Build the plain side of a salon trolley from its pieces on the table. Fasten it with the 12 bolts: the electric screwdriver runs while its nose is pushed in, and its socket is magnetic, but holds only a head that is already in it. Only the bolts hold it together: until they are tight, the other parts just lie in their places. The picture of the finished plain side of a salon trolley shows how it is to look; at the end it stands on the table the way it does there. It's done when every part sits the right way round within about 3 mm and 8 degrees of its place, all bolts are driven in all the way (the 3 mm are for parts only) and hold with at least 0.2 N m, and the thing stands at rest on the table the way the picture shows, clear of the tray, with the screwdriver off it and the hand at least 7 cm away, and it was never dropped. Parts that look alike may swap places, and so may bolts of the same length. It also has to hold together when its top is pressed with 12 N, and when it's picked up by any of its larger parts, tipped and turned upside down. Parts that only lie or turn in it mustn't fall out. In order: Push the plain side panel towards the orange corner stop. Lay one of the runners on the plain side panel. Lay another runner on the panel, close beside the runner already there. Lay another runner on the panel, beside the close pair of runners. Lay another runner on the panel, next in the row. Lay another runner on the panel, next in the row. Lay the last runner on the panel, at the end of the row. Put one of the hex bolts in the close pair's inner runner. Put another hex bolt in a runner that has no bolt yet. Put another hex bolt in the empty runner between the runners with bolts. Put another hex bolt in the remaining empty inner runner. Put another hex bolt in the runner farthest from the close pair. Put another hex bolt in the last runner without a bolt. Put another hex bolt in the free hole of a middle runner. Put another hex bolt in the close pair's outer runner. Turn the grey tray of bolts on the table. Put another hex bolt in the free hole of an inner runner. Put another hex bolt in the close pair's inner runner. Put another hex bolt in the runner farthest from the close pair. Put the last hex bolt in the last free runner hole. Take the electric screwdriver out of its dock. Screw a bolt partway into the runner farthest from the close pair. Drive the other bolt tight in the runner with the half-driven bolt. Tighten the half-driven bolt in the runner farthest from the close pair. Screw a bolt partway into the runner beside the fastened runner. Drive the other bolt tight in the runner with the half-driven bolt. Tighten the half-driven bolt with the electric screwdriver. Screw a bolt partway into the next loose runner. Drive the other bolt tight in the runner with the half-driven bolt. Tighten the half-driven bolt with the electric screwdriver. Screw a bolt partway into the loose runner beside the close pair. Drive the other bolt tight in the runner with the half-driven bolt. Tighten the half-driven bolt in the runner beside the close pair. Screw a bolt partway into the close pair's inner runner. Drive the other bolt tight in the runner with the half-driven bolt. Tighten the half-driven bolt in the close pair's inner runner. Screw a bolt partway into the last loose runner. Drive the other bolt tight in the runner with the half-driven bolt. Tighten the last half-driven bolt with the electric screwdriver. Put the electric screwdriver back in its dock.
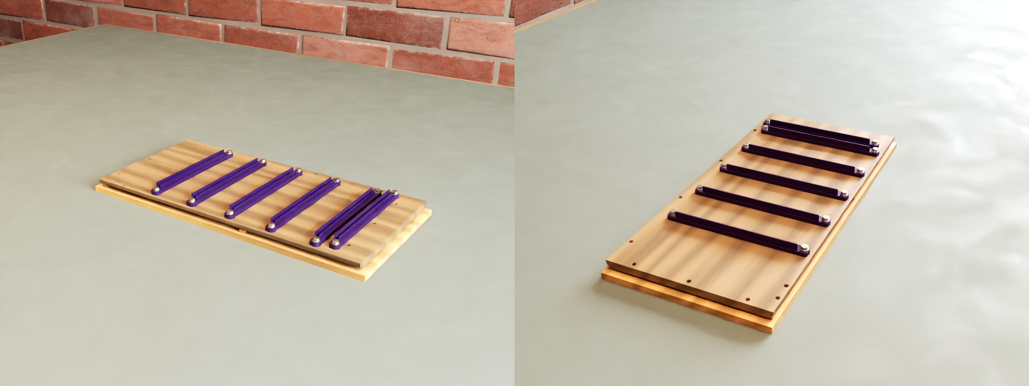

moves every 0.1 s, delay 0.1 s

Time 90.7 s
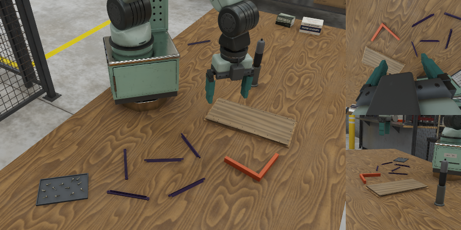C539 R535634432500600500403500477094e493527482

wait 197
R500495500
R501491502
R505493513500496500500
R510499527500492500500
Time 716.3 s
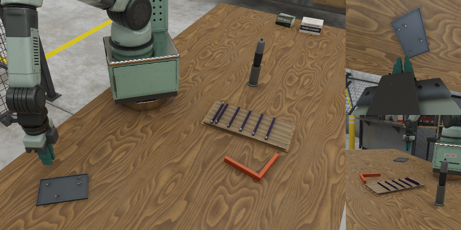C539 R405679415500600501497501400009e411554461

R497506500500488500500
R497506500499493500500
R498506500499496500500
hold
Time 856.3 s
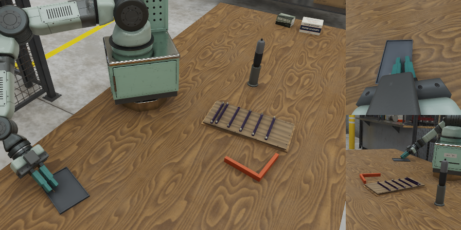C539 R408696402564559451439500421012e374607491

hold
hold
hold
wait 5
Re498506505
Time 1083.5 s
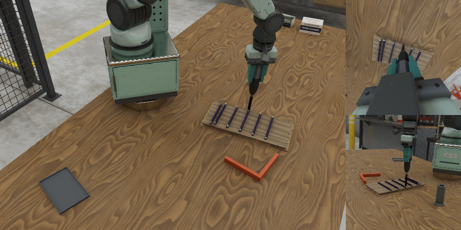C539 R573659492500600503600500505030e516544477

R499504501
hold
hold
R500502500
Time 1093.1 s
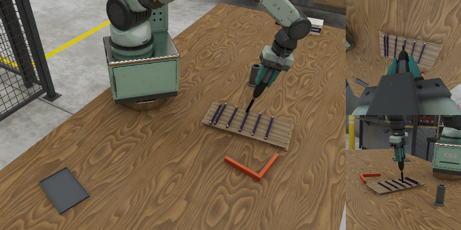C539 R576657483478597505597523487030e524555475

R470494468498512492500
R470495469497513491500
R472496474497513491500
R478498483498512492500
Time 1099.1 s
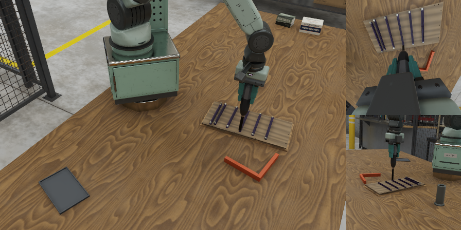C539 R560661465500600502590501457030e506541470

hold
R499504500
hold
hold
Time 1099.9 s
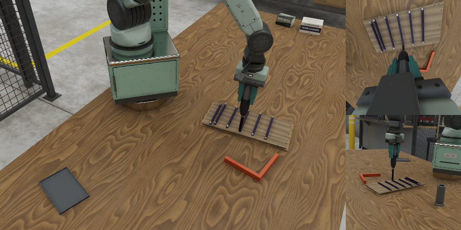C539 R559661465500600502590501457030e506541470

hold
R499504500
hold
hold
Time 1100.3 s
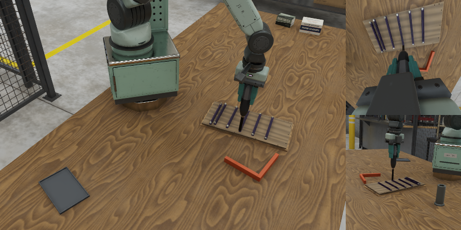C539 R559661465500600502590501457030e506541470

R500504500
hold
hold
hold
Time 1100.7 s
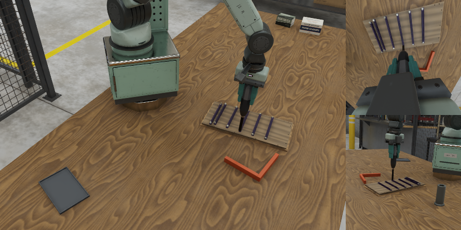C539 R560661465500600502590501457030e506541470

R499504500
hold
hold
R500504500
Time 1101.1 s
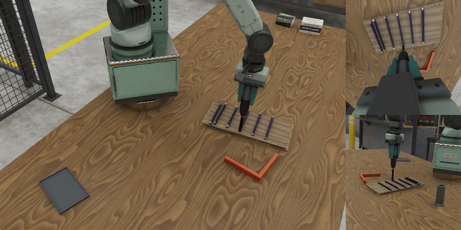C539 R559661465500600502590501457030e506541470

hold
hold
hold
Re499504493
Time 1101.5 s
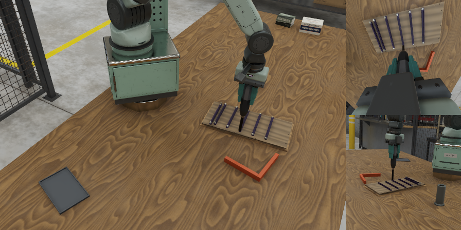C539 R560661465500600502590501457030e506541470

hold
hold
hold
R500504499501500500500
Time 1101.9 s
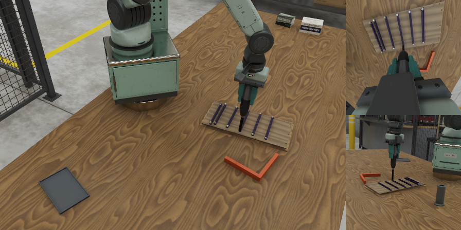C539 R560661465500600501590501457030e505542469

R505504494505500504500
R510503489509500508500
R513505486511500510500
R515506485512500511500
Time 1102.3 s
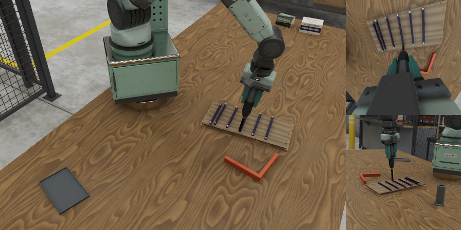C539 R563661460488598514589517458030e508551461

R515508484513500512500
R514508485512500511500
R509507489509501507500
R505505495504500504500
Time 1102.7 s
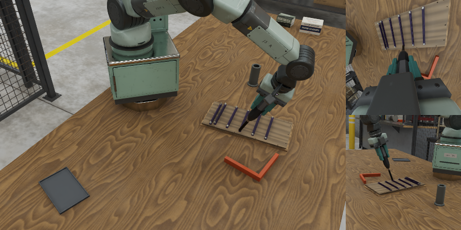C539 R569663455473591530585537463030e515566456

R502503498
R500501500500500500500
R500498500
R499495501499500499500
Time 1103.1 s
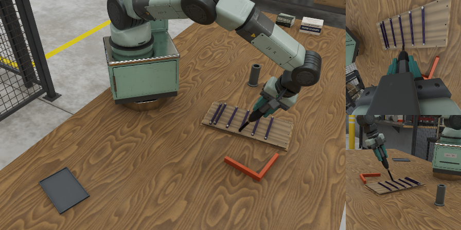C539 R569663454471590533584540463030e518572455

R497490503497500497500
R493488507494500494500
R488489512491500492500
R482491516490500492500
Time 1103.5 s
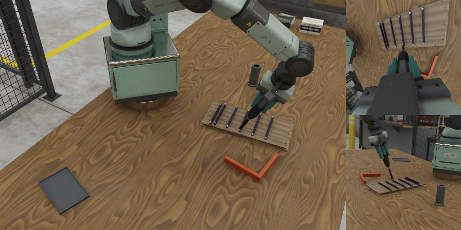C539 R567660456477594526586532461030e514564456

R477494519489499492500
R474494521488499492500
R476495521488500492500
R480496518490500492500
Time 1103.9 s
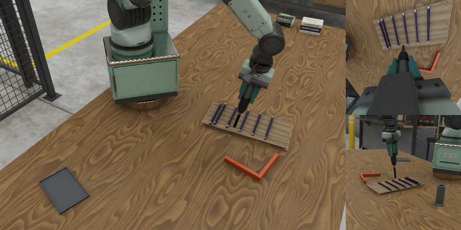C539 R556658466491599507590511457030e504542467

R488499511494500495500
R496498503
hold
hold
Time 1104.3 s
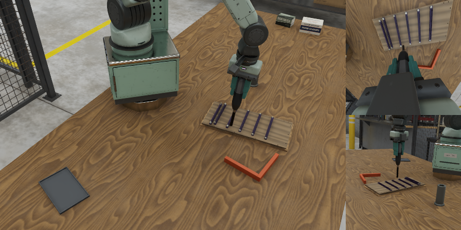C539 R553657468495600501590505457030e502537472

Re503500503
hold
hold
hold
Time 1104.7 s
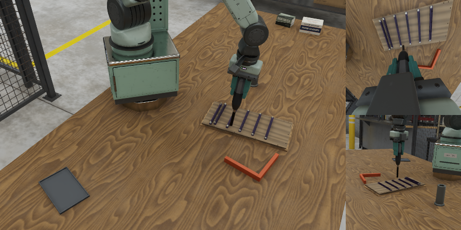C539 R553657468495600501590505457030e502537472

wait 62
R500500500500500501500
hold
R499500500501500501500
R499500500501500501500
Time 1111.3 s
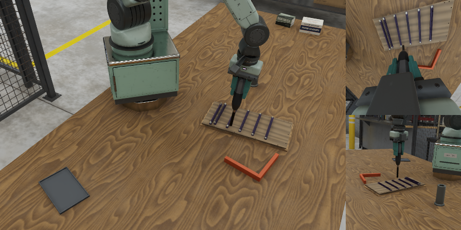C539 R553658468494600502590506457030e503538472

hold
R500500501500500501500
R499500501500500502500
hold
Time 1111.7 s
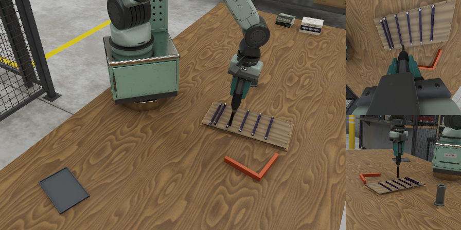C539 R553658469493600502590508457030e503538472

R500499500501500501500
R500499500501500501500
R499500500501500501500
R499500501500500501500
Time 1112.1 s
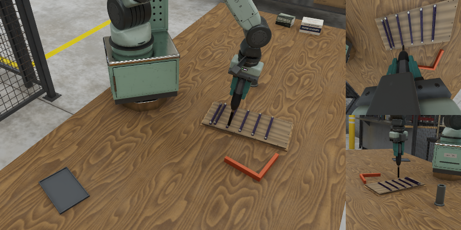C539 R553658469491600503590510457030e504539471

R500500500500500501500
R500500500500500501500
R500500500501500501500
R500500500
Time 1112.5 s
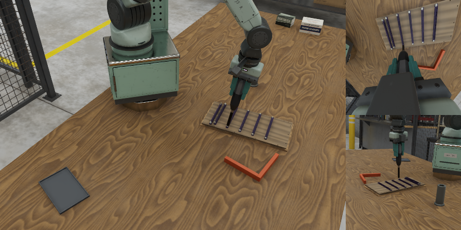C539 R553659469489599504590511457030e504540471

R500501500
R499501500
R496500501499500498500
R494499501499500495500
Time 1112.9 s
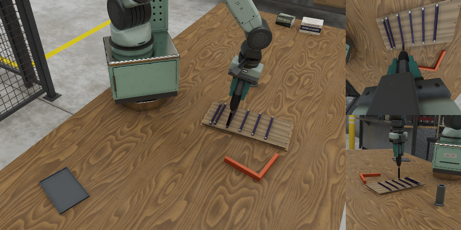C539 R552659469489599504590511457030e505540470

R493499501499500494500
R494499502499500495500
R494500502499500496500
R495500501499500496500
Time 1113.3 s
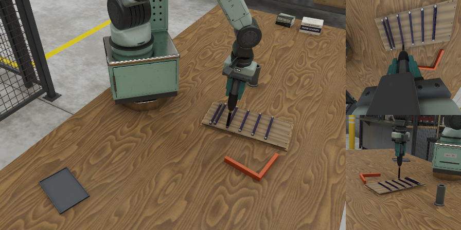C539 R550659470498600502590503457030e501537472

hold
hold
hold
R499500500
